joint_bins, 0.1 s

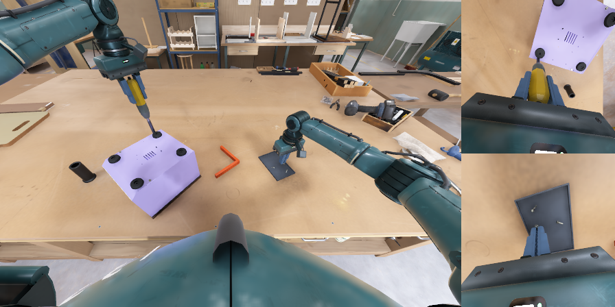R joints 61 32 -67 69 64 -86 11, 558 -229 31, 3 0 -100, -37 93 -1, 2. L joints 106 35 -94 56 98 -101 -103, 586 300 310, 0 0 -100, -83 56 0, 29. Torso joints 372. Base. Head 0 46. Camera 110 0 540, 69 0 -72, 0 -100 0

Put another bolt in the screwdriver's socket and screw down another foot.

130 132 124 144 119 127 126 0 130 127 129 126 128 125 128 0 128 128 128 128 128 128
